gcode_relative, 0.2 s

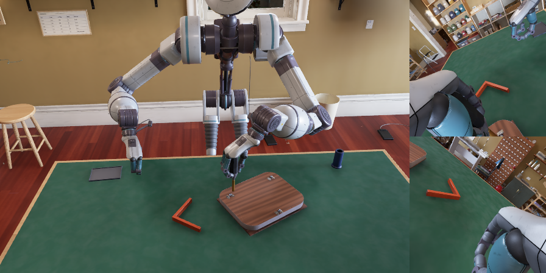R 562 -444 838, 10 -2 -99, 98 18 10, 0, tips 24 50 133, 28 65 135, 9 55 83. L 699 -22 937, 0 -3 -100, -45 89 -3, 22, tips 25 -38 153, 34 -81 154, 9 -81 154. Base. Camera 1793 -144 1795, -85 0 -53, 2 100 -3

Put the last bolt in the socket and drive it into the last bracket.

T1 G91 G1 X10.5 Y20.1 Z32.4 A-6.6 B-4.3 C3.4 S0.0
T1 M100 (index) -0.5 0.8 1.0
T2 G91 G1 X0.2 Y0.0 Z4.9 A0.0 B0.0 C0.0 S7.0
